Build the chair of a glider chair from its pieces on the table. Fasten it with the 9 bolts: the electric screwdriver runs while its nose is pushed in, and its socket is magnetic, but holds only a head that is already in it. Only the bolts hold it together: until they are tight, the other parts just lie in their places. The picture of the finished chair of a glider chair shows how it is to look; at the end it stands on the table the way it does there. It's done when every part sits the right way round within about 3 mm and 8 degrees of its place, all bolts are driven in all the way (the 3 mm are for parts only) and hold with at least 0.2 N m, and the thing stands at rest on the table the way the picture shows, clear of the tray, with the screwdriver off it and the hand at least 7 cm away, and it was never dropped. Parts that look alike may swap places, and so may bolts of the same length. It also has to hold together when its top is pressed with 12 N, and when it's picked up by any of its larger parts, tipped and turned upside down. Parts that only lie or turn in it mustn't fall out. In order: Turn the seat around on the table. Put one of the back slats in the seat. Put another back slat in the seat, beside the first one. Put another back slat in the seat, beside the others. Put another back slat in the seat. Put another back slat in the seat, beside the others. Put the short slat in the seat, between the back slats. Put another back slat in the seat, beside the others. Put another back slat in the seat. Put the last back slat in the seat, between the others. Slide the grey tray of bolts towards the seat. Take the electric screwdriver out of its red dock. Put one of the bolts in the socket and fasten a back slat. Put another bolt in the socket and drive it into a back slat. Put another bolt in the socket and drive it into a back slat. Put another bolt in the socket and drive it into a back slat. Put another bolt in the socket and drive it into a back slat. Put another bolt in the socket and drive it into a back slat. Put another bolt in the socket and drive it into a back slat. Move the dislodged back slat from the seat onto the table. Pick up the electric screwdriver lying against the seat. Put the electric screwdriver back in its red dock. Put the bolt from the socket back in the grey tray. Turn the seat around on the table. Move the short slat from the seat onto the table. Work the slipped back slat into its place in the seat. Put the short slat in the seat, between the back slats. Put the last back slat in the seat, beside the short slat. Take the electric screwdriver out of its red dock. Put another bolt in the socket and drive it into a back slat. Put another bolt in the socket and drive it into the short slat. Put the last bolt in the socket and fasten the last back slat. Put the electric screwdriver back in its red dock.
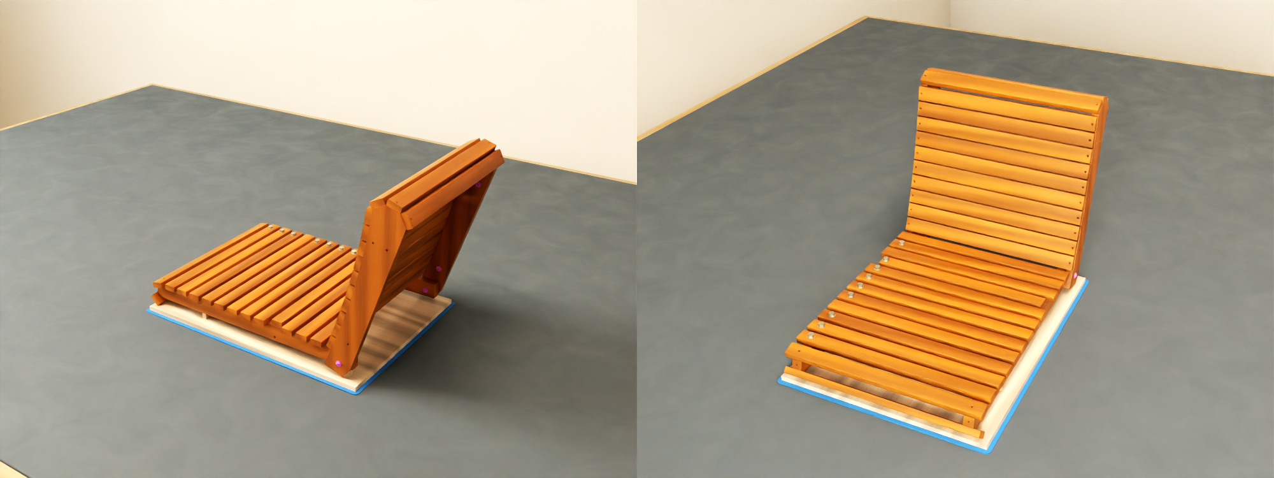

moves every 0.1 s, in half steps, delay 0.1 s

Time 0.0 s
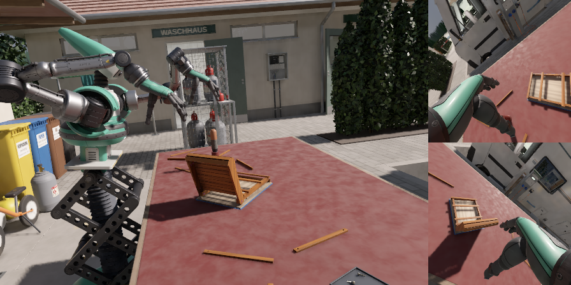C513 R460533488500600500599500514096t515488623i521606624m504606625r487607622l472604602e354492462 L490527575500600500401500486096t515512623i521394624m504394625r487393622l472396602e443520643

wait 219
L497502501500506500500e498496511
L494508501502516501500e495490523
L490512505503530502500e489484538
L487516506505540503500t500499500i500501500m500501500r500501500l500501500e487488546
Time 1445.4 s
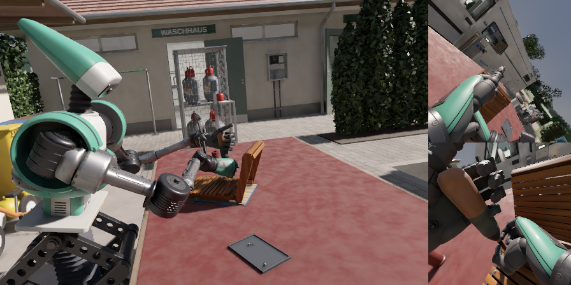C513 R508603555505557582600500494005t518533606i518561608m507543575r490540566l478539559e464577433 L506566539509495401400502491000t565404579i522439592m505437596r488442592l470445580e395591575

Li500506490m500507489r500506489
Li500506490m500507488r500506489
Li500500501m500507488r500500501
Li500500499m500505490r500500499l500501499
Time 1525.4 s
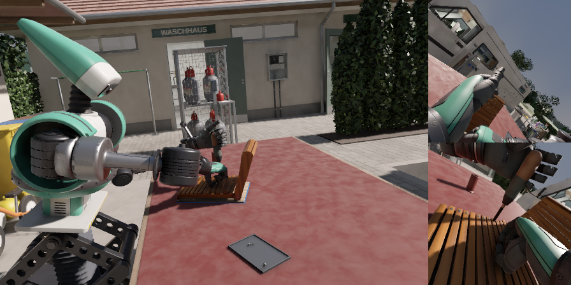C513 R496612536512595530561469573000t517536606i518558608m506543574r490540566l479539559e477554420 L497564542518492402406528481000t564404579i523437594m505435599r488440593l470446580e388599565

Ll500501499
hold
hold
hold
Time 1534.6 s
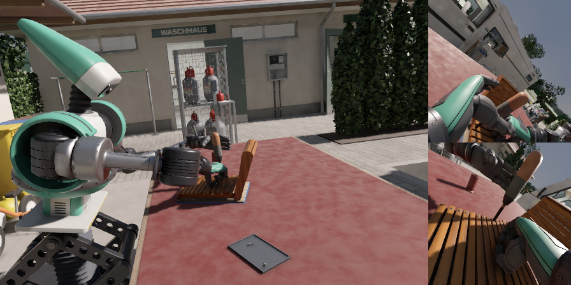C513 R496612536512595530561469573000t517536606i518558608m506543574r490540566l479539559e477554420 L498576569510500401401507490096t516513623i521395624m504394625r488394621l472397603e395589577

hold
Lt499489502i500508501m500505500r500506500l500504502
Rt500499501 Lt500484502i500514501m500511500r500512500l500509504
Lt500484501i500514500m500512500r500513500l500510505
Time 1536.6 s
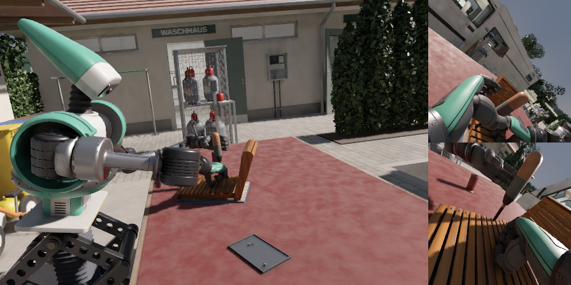C513 R496612536512595530561469573000t518536606i518558608m506543574r490540566l479539559e477554420 L498576569510500401401507490066t515494625i521413626m504412625r488412621l473410609e395589577

Rt500499501
hold
hold
hold
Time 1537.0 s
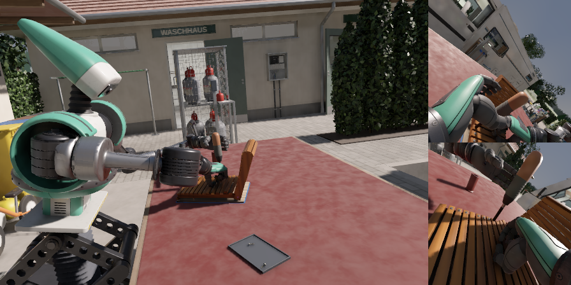C513 R496612536512595530561469573000t518536606i518558608m506543574r490540566l479539559e477554420 L498576569510500401401507490066t515494625i521413626m504412625r488412621l473410609e395589577

hold
hold
hold
hold
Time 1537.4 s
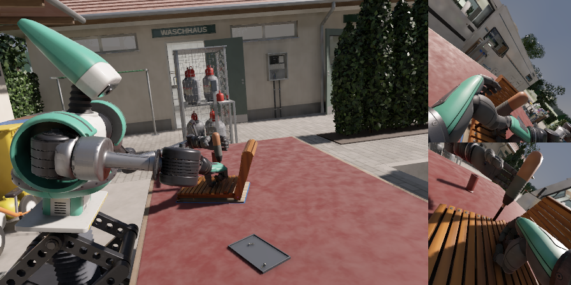C513 R496612536512595530561469573000t518536606i518558608m506543574r490540566l479539559e477554420 L498576569510500401401507490066t515494625i521413626m504412625r488412621l473410609e395589577

hold
hold
hold
hold
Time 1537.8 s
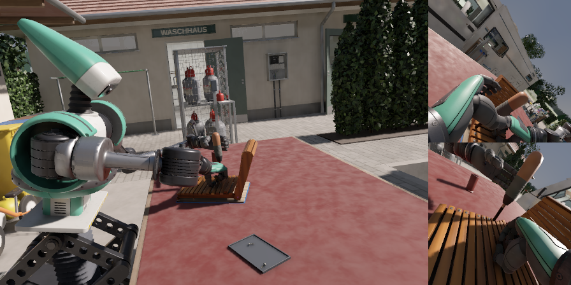C513 R496612536512595530561469573000t518536606i518558608m506543574r490540566l479539559e477554420 L498576569510500401401507490066t515494625i521413626m504412625r488412621l473410609e395589577

hold
hold
hold
Rt499499501
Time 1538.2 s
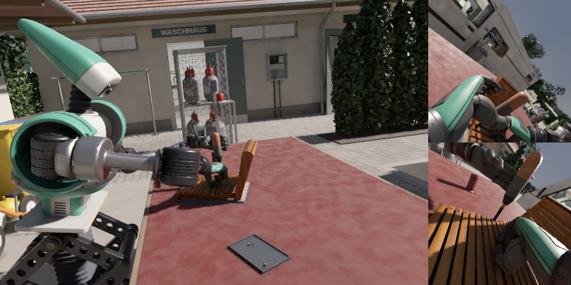C513 R496612536512595530561469573000t518536606i518558608m506543574r490540566l479539559e477554420 L498576569510500401401507490066t515494625i521413626m504412625r488412621l473410609e395589577

hold
hold
hold
hold
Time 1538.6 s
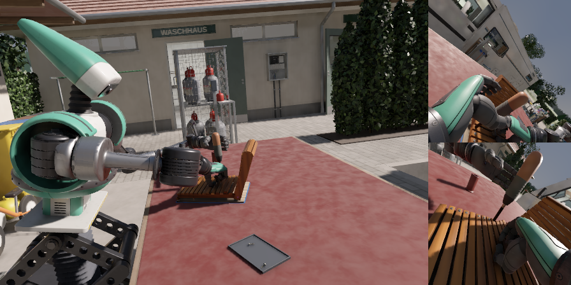C513 R496612536512595530561469573000t517536606i518558608m506543574r490540566l479539559e477554420 L498576569510500401401507490066t515494625i521413626m504412625r488412621l473410609e395589577

hold
hold
hold
Rt500499501
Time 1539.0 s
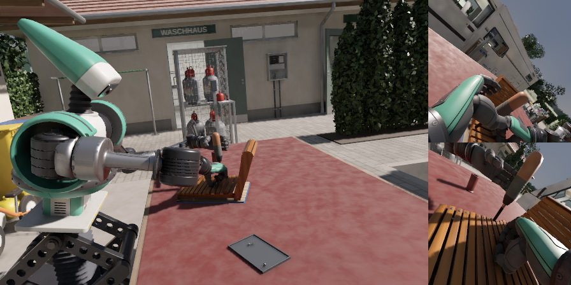C513 R496612536512595530561469573000t517536606i518558608m506543574r490540566l479539559e477554420 L498576569510500401401507490066t515494625i521413626m504412625r488412621l473410609e395589577

hold
hold
hold
hold
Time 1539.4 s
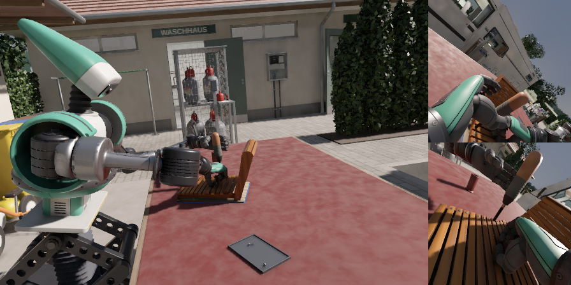C513 R496612536512595530561469573000t518536606i518558608m506543574r490540566l479539559e477554420 L498576569510500401401507490066t515494625i521413626m504412625r488412621l473410609e395589577

hold
hold
hold
hold
